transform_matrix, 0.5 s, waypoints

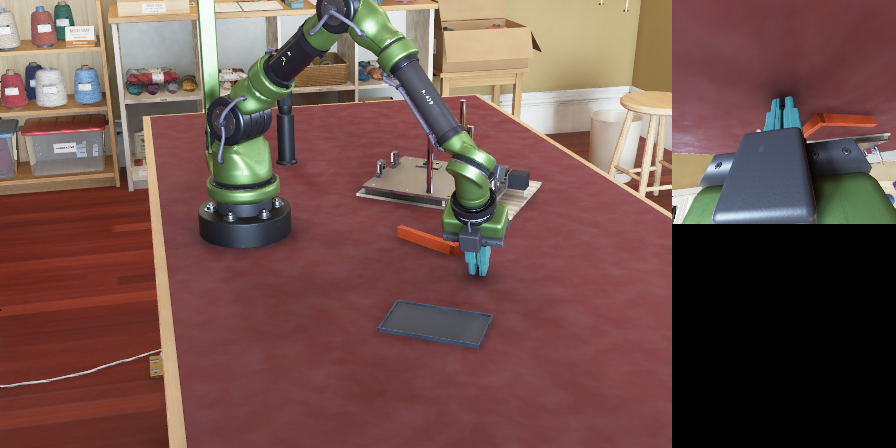R 346 -285 18, 24 35 -91, -83 55 0, 6. Camera -162 -1522 617, 20 91 -37, 98 -22 -1
matrix: -0.499 -0.833 0.238 0.346 -0.755 0.553 0.352 -0.285 -0.425 -0.004 -0.905 0.018; gripper: 0.006

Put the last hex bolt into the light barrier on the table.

matrix: -0.499 -0.833 0.238 0.346 -0.755 0.553 0.352 -0.283 -0.424 -0.004 -0.905 0.018
